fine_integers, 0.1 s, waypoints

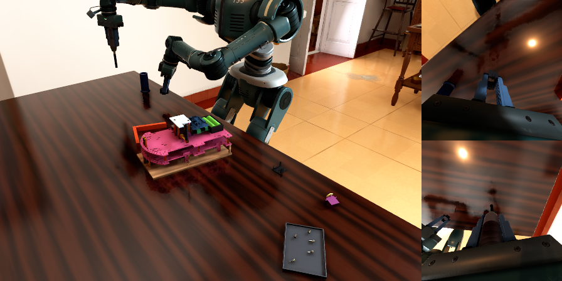R 446 -403 254, 0 0 -100, 34 -94 0, 31. L 326 -181 76, 18 -18 -97, 70 71 0, 18. Base. Camera 1032 1037 634, -53 -67 -51, -78 62 0
44609,-40318,25351,-30901,-5473,-80,3139,32624,-18078,7627,10997,26819,-1503,1836,0,0,0

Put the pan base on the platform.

44593,-40316,25427,-30907,-5471,-84,24,32642,-18064,15231,10895,26850,-1347,26,-1,16,0
